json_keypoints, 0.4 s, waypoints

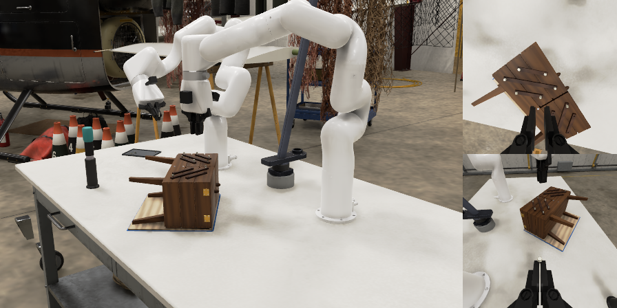R 310 -349 252, 6 81 -58, 100 -8 -1, 2. L 346 -7 269, 0 0 -100, -29 96 0, 12. Camera 1191 1366 635, -56 -78 -27, -81 58 -2
{"right": {"points": [302.0, -446.9, 321.5, 298.7, -348.4, 252.2, 320.4, -350.2, 252.0]}, "left": {"points": [346.2, -7.0, 388.8, 341.5, 8.2, 268.8, 351.0, -22.6, 268.8]}}

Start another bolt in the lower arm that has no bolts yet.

{"right": {"points": [301.5, -380.8, 324.7, 299.9, -282.1, 255.8, 319.8, -283.8, 255.7]}, "left": {"points": [340.3, -51.6, 407.0, 326.0, -44.6, 286.9, 354.8, -59.2, 287.0]}}
